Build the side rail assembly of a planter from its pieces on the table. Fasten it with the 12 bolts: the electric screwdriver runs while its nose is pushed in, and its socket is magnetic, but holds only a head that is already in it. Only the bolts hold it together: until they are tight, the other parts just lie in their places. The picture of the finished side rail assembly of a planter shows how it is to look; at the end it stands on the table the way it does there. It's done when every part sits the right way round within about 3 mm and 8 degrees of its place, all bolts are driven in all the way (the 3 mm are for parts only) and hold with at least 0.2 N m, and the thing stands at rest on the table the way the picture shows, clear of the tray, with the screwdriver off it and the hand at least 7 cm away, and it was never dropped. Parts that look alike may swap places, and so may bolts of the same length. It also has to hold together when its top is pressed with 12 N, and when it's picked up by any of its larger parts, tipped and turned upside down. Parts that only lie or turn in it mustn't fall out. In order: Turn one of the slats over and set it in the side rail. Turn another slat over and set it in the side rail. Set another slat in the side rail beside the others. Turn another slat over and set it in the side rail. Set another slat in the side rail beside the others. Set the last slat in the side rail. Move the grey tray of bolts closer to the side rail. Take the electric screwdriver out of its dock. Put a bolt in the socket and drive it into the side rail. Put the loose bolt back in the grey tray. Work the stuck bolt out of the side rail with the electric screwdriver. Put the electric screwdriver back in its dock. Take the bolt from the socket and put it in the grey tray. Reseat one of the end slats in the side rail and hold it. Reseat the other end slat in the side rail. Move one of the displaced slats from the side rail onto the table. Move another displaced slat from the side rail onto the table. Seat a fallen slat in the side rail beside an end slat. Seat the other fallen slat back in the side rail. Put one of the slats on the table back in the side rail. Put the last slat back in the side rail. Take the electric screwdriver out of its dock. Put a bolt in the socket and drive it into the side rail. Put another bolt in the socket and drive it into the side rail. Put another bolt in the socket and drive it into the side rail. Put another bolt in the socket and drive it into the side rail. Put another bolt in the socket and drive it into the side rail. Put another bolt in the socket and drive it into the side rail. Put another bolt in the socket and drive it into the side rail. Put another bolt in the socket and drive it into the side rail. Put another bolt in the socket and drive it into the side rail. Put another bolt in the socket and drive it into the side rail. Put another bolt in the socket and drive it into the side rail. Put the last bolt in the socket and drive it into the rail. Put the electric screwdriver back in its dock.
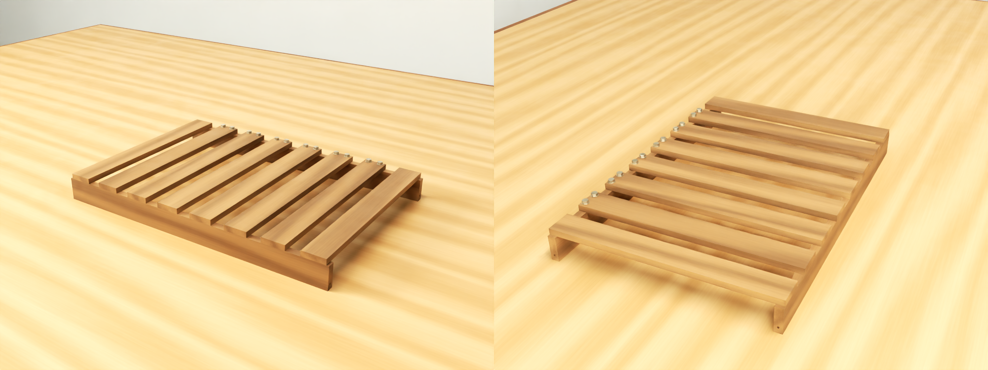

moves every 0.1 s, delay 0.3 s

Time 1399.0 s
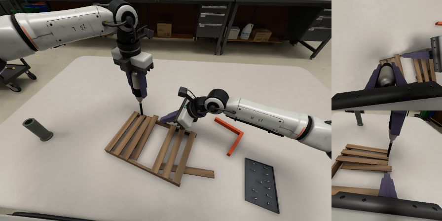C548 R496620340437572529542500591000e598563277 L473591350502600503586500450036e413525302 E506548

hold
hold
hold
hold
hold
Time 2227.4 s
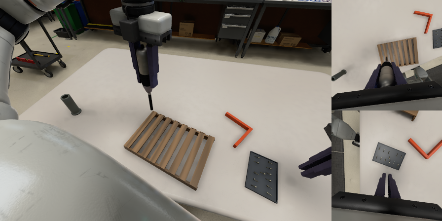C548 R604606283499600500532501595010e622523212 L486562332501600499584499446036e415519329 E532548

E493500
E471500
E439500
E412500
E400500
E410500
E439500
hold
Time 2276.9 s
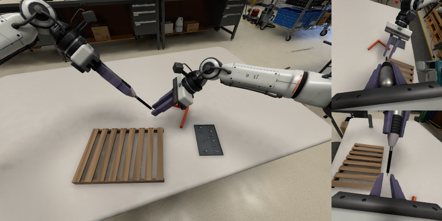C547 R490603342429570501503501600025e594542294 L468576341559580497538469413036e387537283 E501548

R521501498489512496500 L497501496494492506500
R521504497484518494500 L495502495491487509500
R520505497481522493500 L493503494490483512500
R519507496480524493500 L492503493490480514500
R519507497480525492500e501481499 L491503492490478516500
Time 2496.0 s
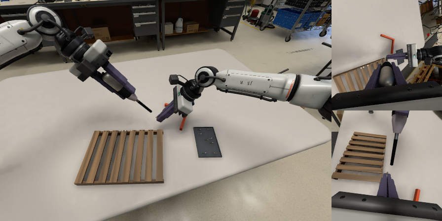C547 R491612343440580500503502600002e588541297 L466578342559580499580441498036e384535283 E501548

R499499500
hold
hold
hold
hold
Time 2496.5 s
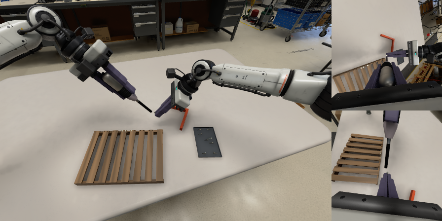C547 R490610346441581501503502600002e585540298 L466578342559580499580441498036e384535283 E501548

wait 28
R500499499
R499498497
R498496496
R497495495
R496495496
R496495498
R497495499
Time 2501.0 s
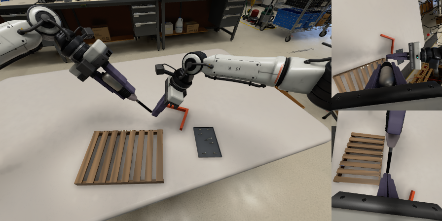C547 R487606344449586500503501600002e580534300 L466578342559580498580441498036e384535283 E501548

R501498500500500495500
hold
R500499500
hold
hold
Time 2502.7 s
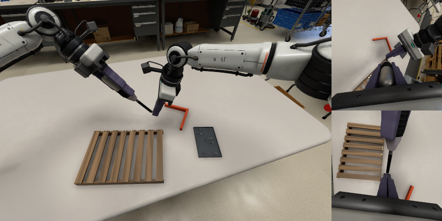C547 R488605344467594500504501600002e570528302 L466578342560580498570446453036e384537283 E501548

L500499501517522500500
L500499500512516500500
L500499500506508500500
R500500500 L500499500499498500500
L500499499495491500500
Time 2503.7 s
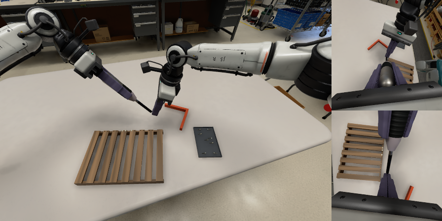C547 R488605344467594501504501600001e570527302 L465579343559581498539469413036e384539283 E501548

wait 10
R500501500500500500523
hold
hold
hold
hold
hold
R502499500
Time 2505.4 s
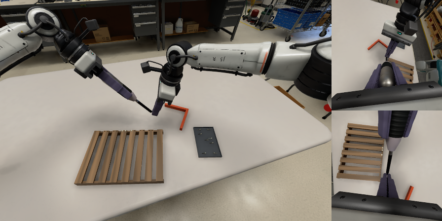C547 R488605344467594500504501600012e570528302 L465578343559581498539469413036e384539283 E501548

R505497500
R509496499499504499485 L499500499499499501500
R514496497496511499500 L499500498497497503500
R518499496494518498500 L500500497495493506500
R520503494492525497500 L500502496493488509500
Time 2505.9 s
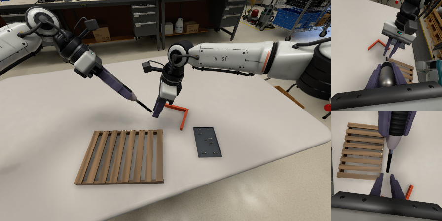C547 R489604344467594500504501600025e571527302 L465578343559580498539469413036e384539283 E501548

R520506493491529497500 L500503494491484511500
R519507493491532497500 L500504492489481513500
R519507493491533497500e507490497 L499504492489479515500e511484510
R520507493491533496500 L499504492490477516500
R519507493491533496500 L498504492492476516500
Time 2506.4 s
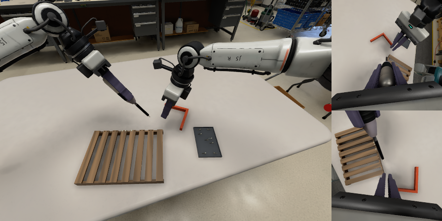C547 R498605341471596501541511591010e577524301 L465580341549587498558466426036e386536285 E501548

R519507494492533497500 L498503492493476515500
R519507493493533497500 L499503492494477515500
R518506493493534496500 L499504493496478515500
R518507493493534496500 L499505494498480513500
R518507493494533496500 L499506495499484509500
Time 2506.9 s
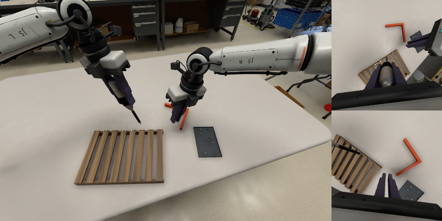C547 R509609336478598501589519541010e582520298 L464583336520598497593480468036e393528291 E501548

R519506494495534496500e504490496 L499506496499490506500
R519506494495534496500 L499505498499495503500
R519506494495534497500 L500503499
R519506494496534497500
R520506493497534496500
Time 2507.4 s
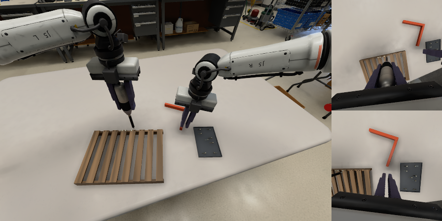C547 R519612332487599502596513476010e585515296 L463586333502600496600498497036e400525295 E501548

R519507492497534496500e507499497
R519507493497534496500
R519508493497534496500e512507497 L500499500
R518507494498533496500
R517507494499531497500
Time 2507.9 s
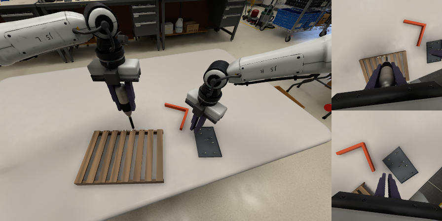C547 R528616329494600501562505422010e589513294 L464587333502600496600498498036e400525295 E501548

R514505495500525497500
R509503497500518498500
R505502498500510499500
R502501499500504499500
hold
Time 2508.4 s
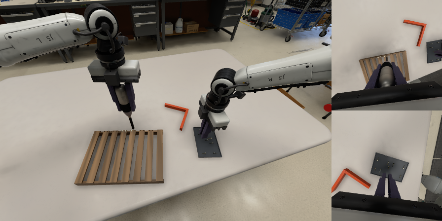C547 R537620326501600501512501401010e593514293 L463588333502600496600498498036e400525295 E501548

hold
hold
hold
hold
hold
hold
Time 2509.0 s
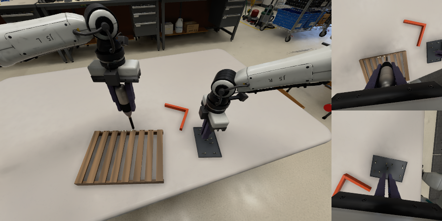C547 R537620326502600501506501400010e593514293 L464588333502600496600498498036e400525295 E501548

hold
hold
hold
hold
hold
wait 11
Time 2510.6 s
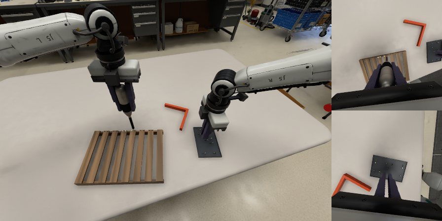C547 R537620326502600501506501400010e593514293 L464588333502600496600498498036e400525295 E501548

hold
hold
hold
hold
hold
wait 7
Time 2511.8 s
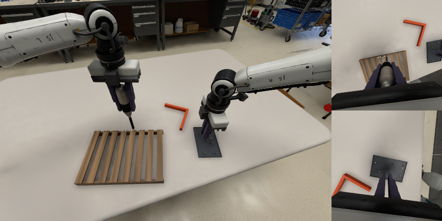C547 R537620326502600501506501400010e593514293 L464588333502600496600498498036e400525295 E501548

hold
hold
hold
hold
hold
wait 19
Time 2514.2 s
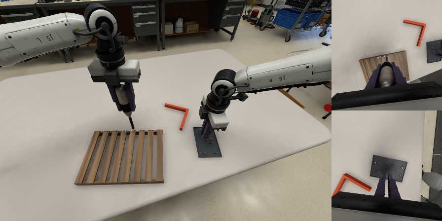C547 R537620326502600501506501400010e593514293 L464588333502600496600498498036e400525295 E501548

hold
hold
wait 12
R501502500 L500499500
R502506500e505509500 L500501501
R504512500500499500500 L499503502
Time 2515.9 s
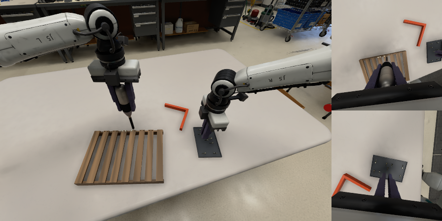C547 R537620326502600501506501400010e593514293 L464588333502600496600498498036e400525295 E501548

R504518500e506518501 L500506502
R504520500500499500500 L500507502
R503516500 L500506501
R501511500 L500504501
R500507500 L500502500
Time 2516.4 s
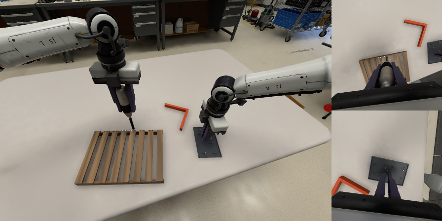C547 R539627326502600500507500400010e595519293 L463590334502600496600498498036e400526296 E501548

R500504500 L500502500
hold
R500501501500500500490
hold
hold
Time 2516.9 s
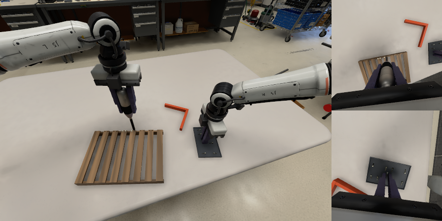C547 R539631326502600501508500400010e594523294 L463592334502600496600498498036e401527296 E501548

hold
hold
hold
hold
hold
hold
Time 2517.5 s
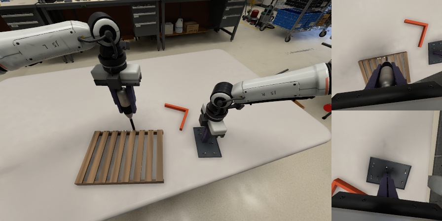C547 R539631327502600501508501400002e594523294 L463592334502600496600498498036e401527296 E501548

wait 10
L500501500
L500498500
L500496500
L499496501
hold
L500501501
L500504501
L500503500
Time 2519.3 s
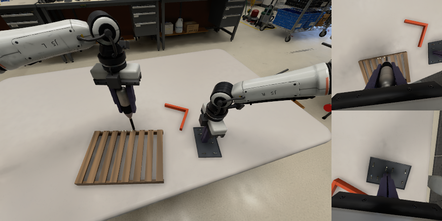C547 R539631326502600501508500400002e594523294 L463591334502600496600498498036e400527296 E501548

hold
hold
hold
hold
hold
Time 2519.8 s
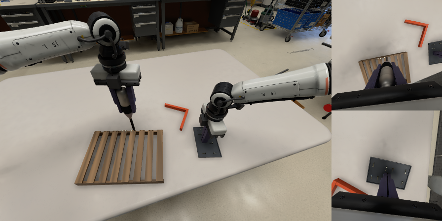C547 R539631327502600501508501400002e594523294 L463592335502600496600498498036e400527296 E501548

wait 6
L500500500
L499497500
L499496499
L500495499
L501498500
L501503500
L500505500
hold
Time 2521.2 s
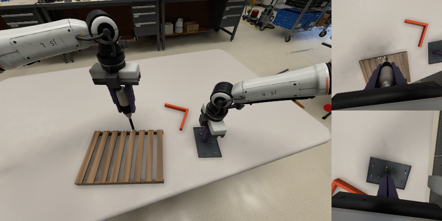C547 R539631327502600501508500400002e594523294 L463590334502600496600498498036e400527296 E501548

L500502500
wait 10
L500500500
L500497500
L501497500
L501497501
L501499501
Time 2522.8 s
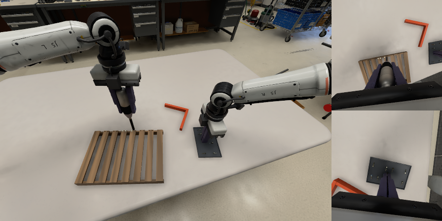C547 R539631327502600501508501400002e594523294 L463591334502600496600498498036e400527296 E501548

L500503500
hold
hold
hold
hold
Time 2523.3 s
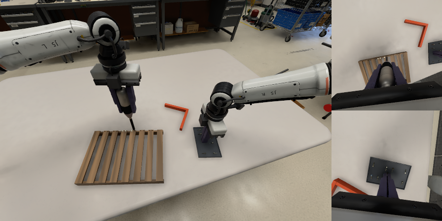C547 R539631327502600501508500400002e594523294 L463592334502600496600498498036e400527296 E501548

hold
hold
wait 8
R500498499 L500501500
R499494499500499500500 L500503500
R497488499500495501500 L500503499
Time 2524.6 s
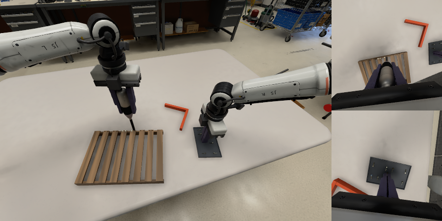C547 R539631326502600501508500400002e594523294 L463592334502600496600498498036e400528296 E501548

R495485497500490503500 L500502499
R490486495500482504500 L500502499
R486491493501475505500 L499504499
R483495491501470506500 L499505499
R482496490502468507500 L499504500
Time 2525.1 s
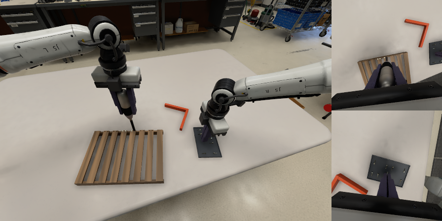C547 R538627325500600501515501401002e596521293 L463593334502600497600498498036e400528295 E501548

R482496490503468508500 L500504500
R482497491504468508500e505503497 L500505499499500501500
R481497491505468508500
R480496491506468507500
R480496490507468507500
